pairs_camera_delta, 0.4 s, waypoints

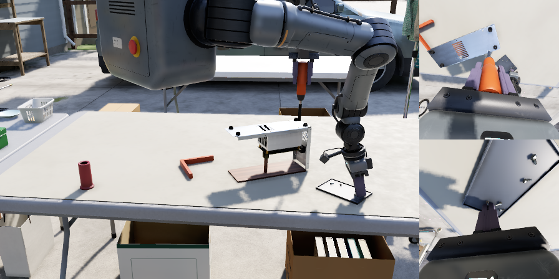R 473 164 1298, 27 91 32, 10 -35 93, 2. L 304 -196 1367, 2 93 36, 98 5 -18, 35. Base. Camera 642, -2 -93 -36

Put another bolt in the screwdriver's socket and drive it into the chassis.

R: position x=-18 y=-38 z=-6 rotation rx=+1.0 ry=+1.3 rz=+7.1 grip=-1 | L: position x=-12 y=-18 z=-29 grip=-10
